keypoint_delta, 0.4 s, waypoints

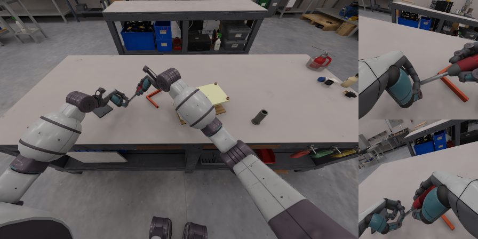R -228 464 547, -75 65 -9, -2 11 99, 23, tips 20 35 153, 34 78 155, 8 78 154. L -322 549 530, 62 76 17, 35 -7 -93, 0, tips 24 -50 133, 28 -65 135, 9 -54 85. Base. Head 8 54. Camera 600, 0 81 59, 100 0 0

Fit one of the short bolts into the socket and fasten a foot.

R498500500502503515503499484t503527491i498485495m500491497 L505496502502500500502500501t502497499i501502499m500500500 B500500500 E499500
